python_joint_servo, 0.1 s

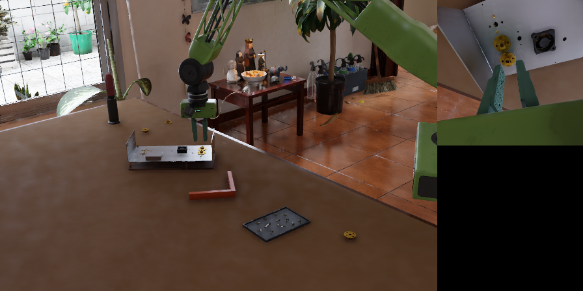R joints 1 47 105 3 28 71, 849 -10 60, -1 2 -100, 97 26 0, 21. Torso joints 632. Base. Camera 209 1467 725, 33 -86 -39, -94 -35 -4
arm.servo_j([0.020, 0.822, 1.839, 0.047, 0.489, 1.243])
arm.gripper.move(0.021)
torso.move(0.632)
base.move(0.000, 0.000, 0.000)

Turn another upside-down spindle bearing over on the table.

arm.servo_j([0.050, 0.828, 1.786, 0.158, 0.553, 1.212])
